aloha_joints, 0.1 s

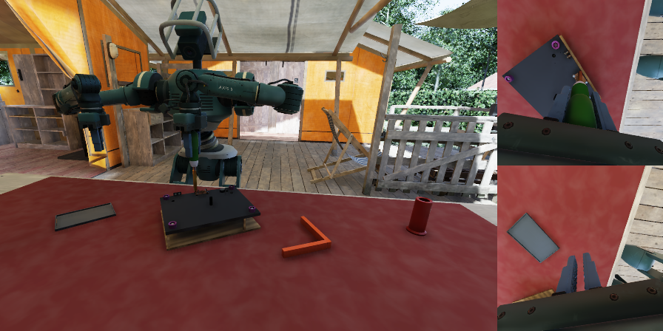R joints 67 66 -59 128 89 -103 130, 351 -260 183, 0 1 -100, -94 -34 -1, 12. L joints 87 33 -81 114 91 -98 -24, 388 93 193, 0 1 -100, -97 25 0, 34. Torso joints 352. Base. Camera 1069 346 370, -95 -11 -30, -12 99 2
[1.523, 0.573, -1.406, 1.986, 1.584, -1.718, -0.418, 0.31, 1.178, 1.145, -1.035, 2.232, 1.554, -1.799, 2.263, 0.11, 0.352, 0.000, 0.000, 0.000]

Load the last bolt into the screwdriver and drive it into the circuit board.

[1.514, 0.574, -1.414, 1.984, 1.572, -1.713, -0.422, 0.00, 1.178, 1.144, -1.036, 2.231, 1.554, -1.800, 2.263, 0.11, 0.352, 0.000, 0.000, 0.000]
